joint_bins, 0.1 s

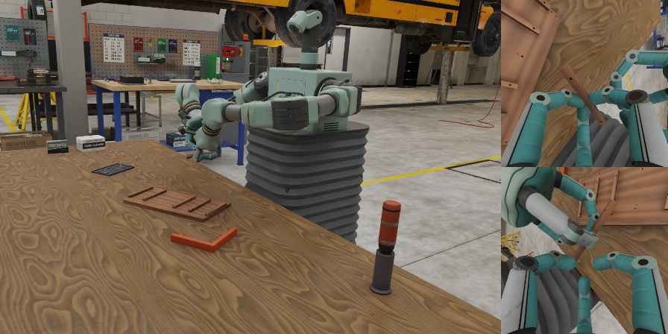R joints 45 45 -35 128 -117 100 -53, 385 -99 159, 0 69 -73, 0 -73 -69, 28, tips 0 -22 131, 19 11 131, -19 11 131. L joints 88 26 -96 108 -93 55 -30, 422 -69 134, -12 -63 -77, 2 -77 63, 5, tips 0 16 132, 6 -5 131, -6 -6 131. Torso joints 296. Base. Camera 1090 1211 502, -54 -80 -27, -83 55 4

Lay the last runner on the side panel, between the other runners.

136 136 119 126 124 136 121 18 128 129 127 127 127 127 129 127 127 132 122 123 119 127 136 131 0 128 128 128 128 128 128 128 128 128 128 128 128 128
